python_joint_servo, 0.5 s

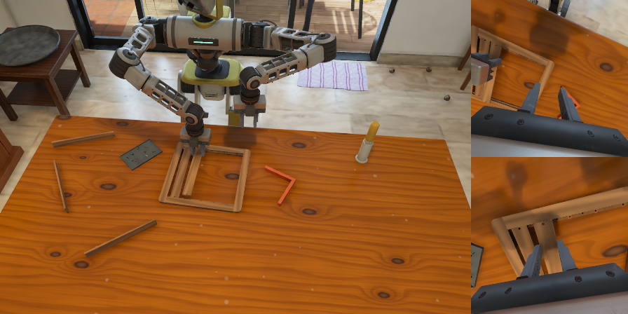R joints 103 6 -124 91 -76 57 -98, 415 0 44, 0 0 -100, 6 100 0, 31. L joints 115 52 -110 117 -76 84 69, 386 197 193, 0 -1 -100, -12 99 -1, 36. Torso joints 357. Base. Camera 1367 229 1171, -64 -5 -77, -8 100 0
right.servo_j([1.789, 0.101, -2.170, 1.597, -1.334, 1.002, -1.718])
right.gripper.move(0.031)
left.servo_j([2.009, 0.901, -1.914, 2.043, -1.327, 1.458, 1.202])
left.gripper.move(0.036)
torso.move(0.357)
base.move(0.000, 0.000, 0.000)

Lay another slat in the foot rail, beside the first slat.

right.servo_j([1.753, 0.091, -2.178, 1.550, -1.335, 0.999, -1.739])
right.gripper.move(0.022)
